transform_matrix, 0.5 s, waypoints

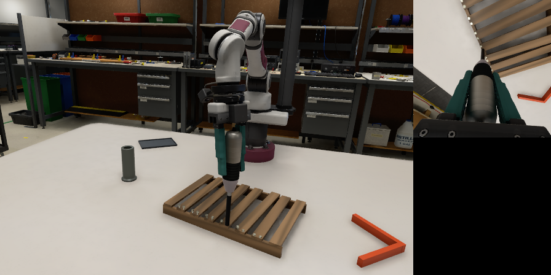R 549 25 174, 11 12 -99, -74 67 0, 36. Camera 1126 136 428, -91 -27 -31, -29 96 3
matrix: -0.662 -0.741 0.113 0.549 -0.731 0.672 0.122 0.025 -0.166 -0.001 -0.986 0.174; gripper: 0.036

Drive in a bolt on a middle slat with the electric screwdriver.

matrix: -0.664 -0.740 0.106 0.548 -0.731 0.673 0.113 0.025 -0.155 -0.002 -0.988 0.171; gripper: 0.026
